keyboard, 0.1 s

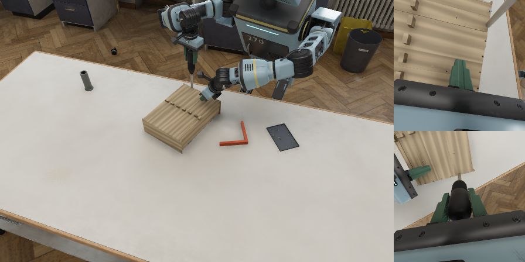R -43 845 1182, -1 100 0, -79 -1 62, 36. L 9 996 1082, -43 84 34, 61 0 79, 0. Base. Camera 1107, -1 75 66, 100 2 0

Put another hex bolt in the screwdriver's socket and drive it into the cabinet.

R> x36 L> f1
